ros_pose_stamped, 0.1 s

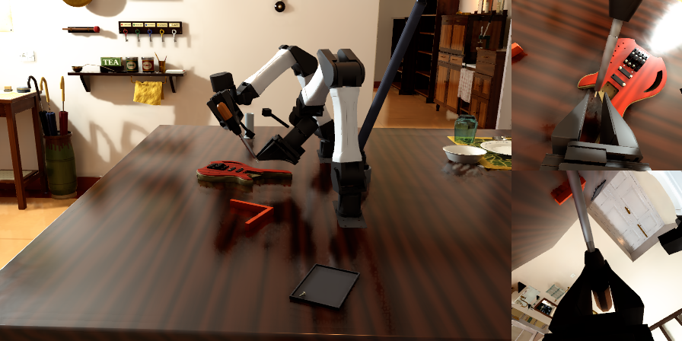R 389 52 946, -13 99 -7, -84 -7 54, 27. L 308 37 846, 68 14 -72, 16 -99 -3, 24. Camera 263 1599 1262, 4 -96 -28, -100 -4 1
right_pose: {position: {x: 0.3891, y: 0.0523, z: 0.9458}, orientation: {x: -0.392, y: 0.618, z: 0.619, w: 0.285}}
right_gripper: {position: 0.0273}
left_pose: {position: {x: 0.3081, y: 0.0368, z: 0.8464}, orientation: {x: -0.924, y: -0.069, z: -0.373, w: 0.045}}
left_gripper: {position: 0.0240}

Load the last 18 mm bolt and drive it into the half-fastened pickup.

right_pose: {position: {x: 0.3892, y: 0.0523, z: 0.9460}, orientation: {x: -0.392, y: 0.618, z: 0.619, w: 0.285}}
right_gripper: {position: 0.0169}
left_pose: {position: {x: 0.3080, y: 0.0368, z: 0.8463}, orientation: {x: -0.924, y: -0.068, z: -0.374, w: 0.045}}
